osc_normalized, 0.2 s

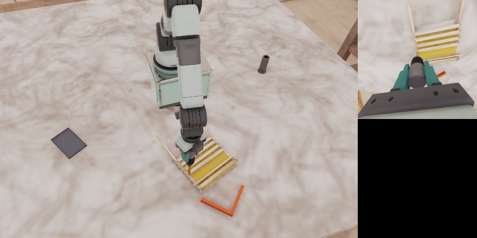R 449 -95 193, -1 1 -100, -36 93 1, 36. Camera 901 -280 1010, -59 19 -78, 30 95 0

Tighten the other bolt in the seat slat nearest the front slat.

[-0.003, 0.013, 0.031, 0.000, 0.000, 0.000, 1.00]
